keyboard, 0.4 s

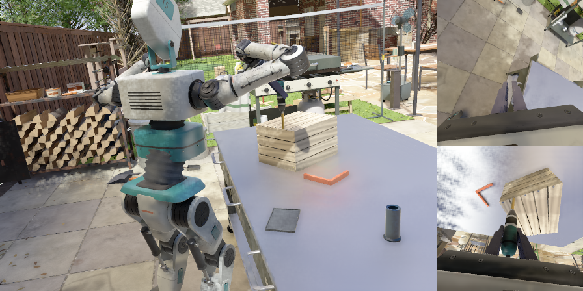R 247 278 1566, 57 81 10, -17 0 99, 34. L -323 313 2044, 18 87 46, 74 -43 52, 12. Base. Camera 1380, -3 29 96, 99 11 0

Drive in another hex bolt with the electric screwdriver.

R> x34
